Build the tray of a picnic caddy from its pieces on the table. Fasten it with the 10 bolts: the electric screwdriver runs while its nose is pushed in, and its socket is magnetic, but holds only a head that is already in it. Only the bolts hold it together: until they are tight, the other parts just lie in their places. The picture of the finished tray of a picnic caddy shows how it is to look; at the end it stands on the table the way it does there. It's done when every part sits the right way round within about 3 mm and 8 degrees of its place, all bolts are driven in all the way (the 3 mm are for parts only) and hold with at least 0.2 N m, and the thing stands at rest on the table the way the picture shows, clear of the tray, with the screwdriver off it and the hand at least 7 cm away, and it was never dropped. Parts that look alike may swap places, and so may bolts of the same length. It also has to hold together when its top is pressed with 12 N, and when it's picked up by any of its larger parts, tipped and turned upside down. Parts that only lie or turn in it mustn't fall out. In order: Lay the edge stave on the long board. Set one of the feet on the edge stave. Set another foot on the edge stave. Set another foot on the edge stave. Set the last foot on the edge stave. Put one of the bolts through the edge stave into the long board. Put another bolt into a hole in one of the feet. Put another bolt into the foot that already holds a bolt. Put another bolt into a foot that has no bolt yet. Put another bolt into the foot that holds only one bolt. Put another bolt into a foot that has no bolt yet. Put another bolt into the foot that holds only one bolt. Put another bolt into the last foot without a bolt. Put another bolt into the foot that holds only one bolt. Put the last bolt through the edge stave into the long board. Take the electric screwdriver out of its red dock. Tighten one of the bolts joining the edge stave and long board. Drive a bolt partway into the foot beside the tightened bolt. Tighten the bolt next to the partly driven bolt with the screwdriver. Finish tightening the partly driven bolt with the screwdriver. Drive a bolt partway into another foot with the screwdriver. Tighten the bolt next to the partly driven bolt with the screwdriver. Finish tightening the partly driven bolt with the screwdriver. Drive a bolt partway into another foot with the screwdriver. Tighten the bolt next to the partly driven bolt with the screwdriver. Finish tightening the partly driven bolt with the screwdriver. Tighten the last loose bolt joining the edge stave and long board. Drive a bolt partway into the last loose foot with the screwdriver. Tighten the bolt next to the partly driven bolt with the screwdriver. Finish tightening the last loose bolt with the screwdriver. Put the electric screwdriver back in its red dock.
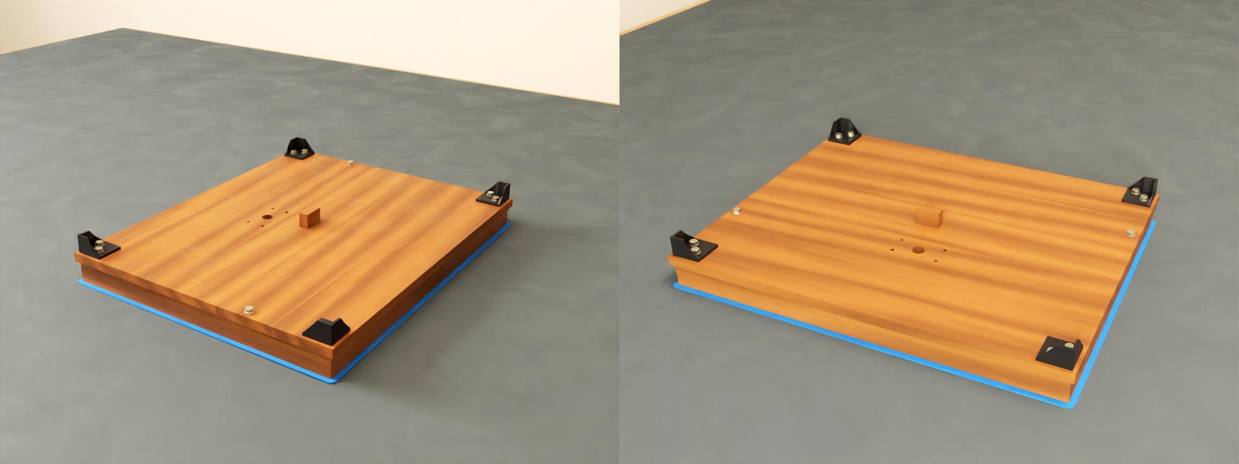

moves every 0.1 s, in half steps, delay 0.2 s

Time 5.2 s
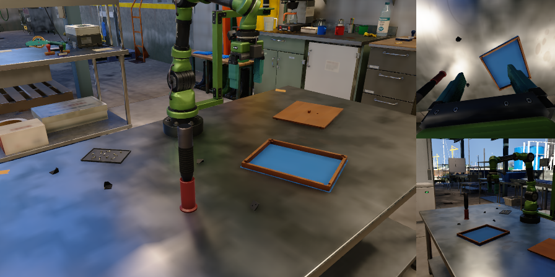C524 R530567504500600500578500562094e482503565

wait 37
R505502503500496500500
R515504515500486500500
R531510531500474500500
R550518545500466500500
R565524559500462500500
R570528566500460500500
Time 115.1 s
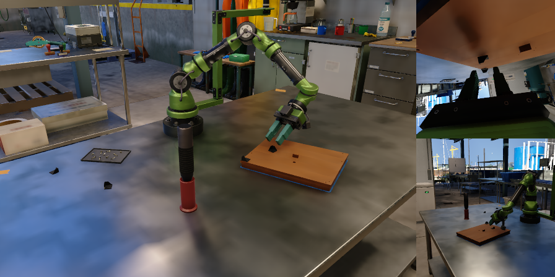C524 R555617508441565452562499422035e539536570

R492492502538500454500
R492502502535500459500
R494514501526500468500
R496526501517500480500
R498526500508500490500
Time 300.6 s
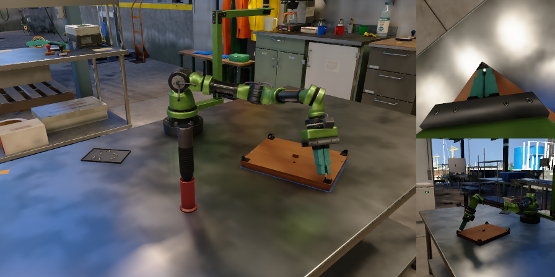C524 R584623459509589455402500480006e548590554

R500506500
R500504500
R500504500
R502504500
hold
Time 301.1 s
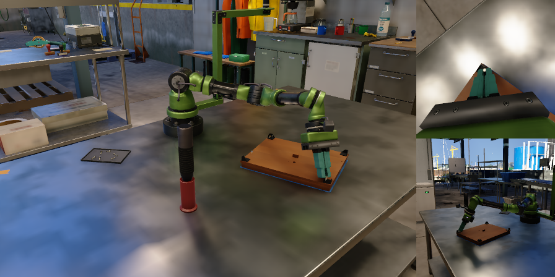C524 R584625458509589455402500480006e548591553

R500500500
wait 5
R500500500500500500514
R500500500500500500505
hold
hold
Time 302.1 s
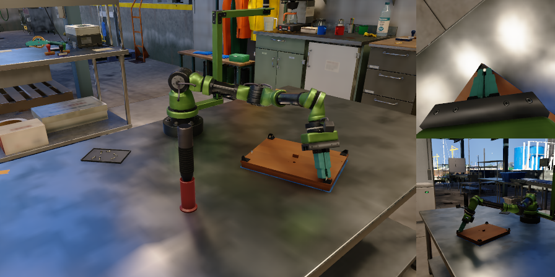C524 R584625458509589455402500480006e548591553

hold
hold
hold
hold
hold
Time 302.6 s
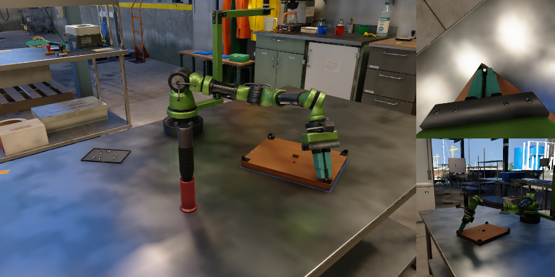C524 R584625458509589455402500480011e548591553

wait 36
R498494500500502500500
R494478501501506496500
R480466502502512491500e503490504
R450470506505524485500
R424478507508534480500
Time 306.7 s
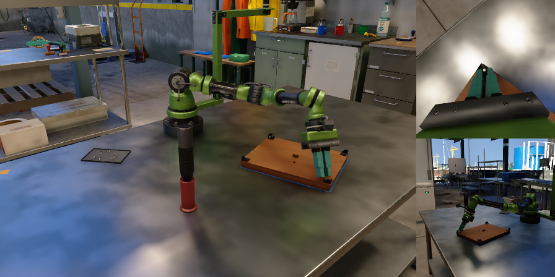C524 R583623458510589455402501482011e548590553

R410486510508536480500
R405492513508534480500e503502518
R403494517508532480500
R401496517509534482500
R400496520511532482500
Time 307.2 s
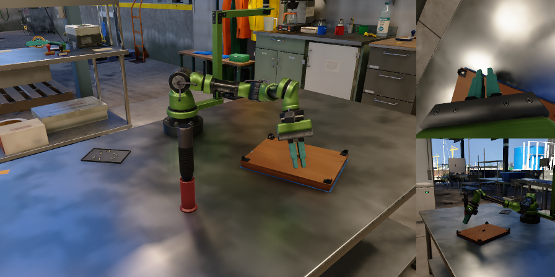C524 R560617461513589457403521514011e550589559

R398496522511532482500e501482496
R398496522509532484500
R399498524509532486500
R401498526511530484500
R401500526511530484500e495466473
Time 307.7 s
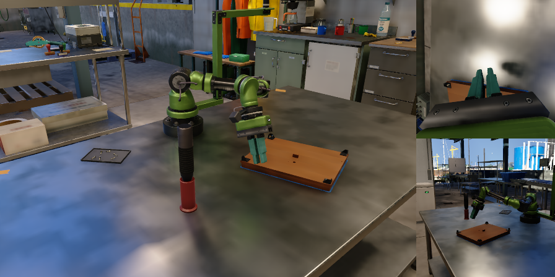C524 R533616467517590460417535544011e550583559

R401498528509532486500
R402498531509532486500
R403500533511530484500
R402500531511530484500
R403500533511530486500e468456441
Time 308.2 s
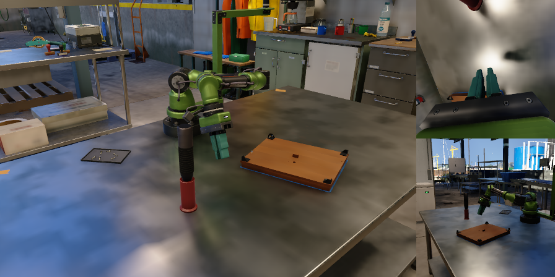C524 R508615474519591462438541567011e548574552

R403500535511532486500
R405502537511532486500
R406502539511532486500
R406500539511532486500
R406500541511532486500
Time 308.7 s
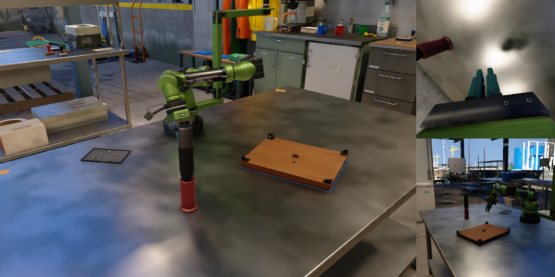C524 R478615485523591466471540587011e535558531

R408502542511532486500
R409504544514532487500
R411504544514532487500
R413504544513534485500
R413506544515536485500
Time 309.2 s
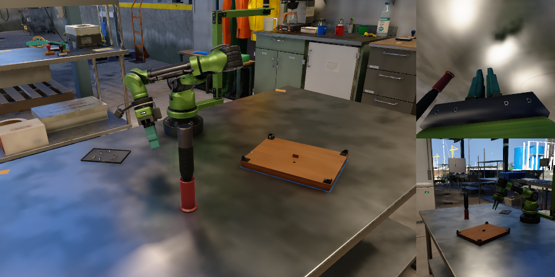C524 R453616497526591469505531595011e511547515

R413506544515536485500
R415508545515536485500
R421510544517538484500
R430514540518538486500
R445520531514532489500
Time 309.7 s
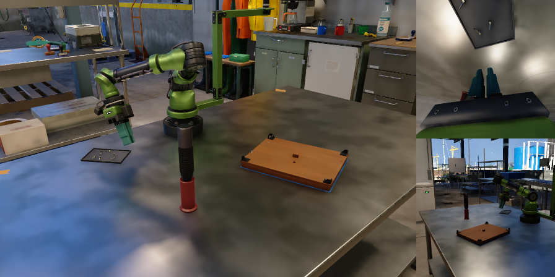C524 R431617508530591471537516591011e487545507

R467528521511524492500
R486530511507514495500
R494520503
hold
R500502500
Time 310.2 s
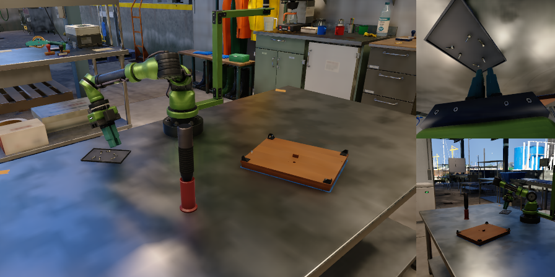C524 R419624515533591474561501579011e470552503

hold
R500500500
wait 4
R500500500500502500500
hold
hold
hold
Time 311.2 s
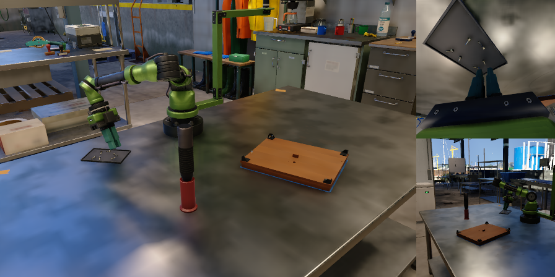C524 R418625515532591474561501579011e470553502

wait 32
R500490500500496500500
R500474500500492500500
R501468496500480500500
R503474495500462502500
R503484493502448502500
R503494493502442502500
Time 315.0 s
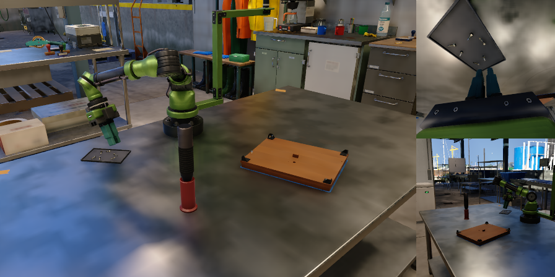C524 R419620515534591477555501583011e470548504

R503500493500442502500
R504502491500442502500
R504506491500442502500
R503508493500442502500
R501512494500446502500
